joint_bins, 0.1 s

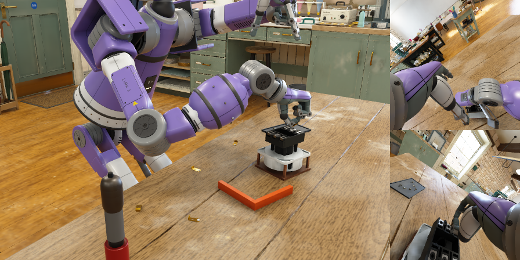R joints 76 23 -43 105 59 -64 -13, 539 48 884, 19 25 -95, 39 87 31, 0, tips 18 41 105, 20 54 107, 7 45 63, -10 43 56. L joints 134 14 -61 103 68 -115 77, 484 -25 1133, 0 0 -100, -100 0 0, 72, tips 15 12 123, 15 -105 124, 6 -44 74, -10 -40 66. Torso joints 348. Base. Camera 888 -944 1254, -54 77 -36, 82 57 0

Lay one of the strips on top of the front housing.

128 128 128 128 128 128 128 0 128 128 128 128 128 128 128 128 128 128 128 128 128 128 128 128 128 128 128 190 128 128 128 128 128 128 128 128 128 128 128 128 128 128 128 128
